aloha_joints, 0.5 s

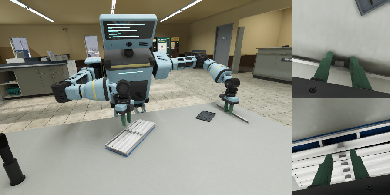R joints 111 29 -86 112 -98 92 -143, 441 -85 83, -1 0 -100, -72 69 1, 34. L joints -9 100 10 80 -76 62 -103, 404 649 19, 0 0 -100, -100 8 0, 34. Torso joints 361. Base. Camera 1173 -145 474, -92 23 -32, 25 97 -4
[-0.151, 1.746, 0.168, 1.402, -1.325, 1.090, -1.805, 0.31, 1.933, 0.503, -1.506, 1.957, -1.711, 1.608, -2.500, 0.31, 0.361, 0.000, 0.000, 0.000]

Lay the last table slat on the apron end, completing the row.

[-0.194, 1.758, 0.179, 1.393, -1.307, 1.060, -1.811, 0.31, 1.933, 0.503, -1.506, 1.957, -1.711, 1.608, -2.500, 0.31, 0.361, 0.000, 0.000, 0.000]
